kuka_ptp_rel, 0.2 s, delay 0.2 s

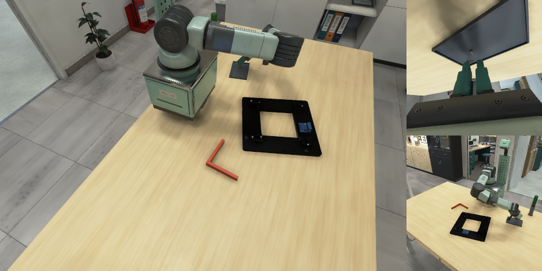R joints -9 94 69 103 -64 53 -70, 134 382 46, -56 12 -82, -22 -98 0, 12. Camera 394 -654 743, -26 55 -79, 91 42 -1

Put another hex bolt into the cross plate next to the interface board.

PTP_REL {A1 -0.12, A2 0.07, A3 -0.19, A4 -0.07, A5 -0.27, A6 -0.12, A7 -0.18}
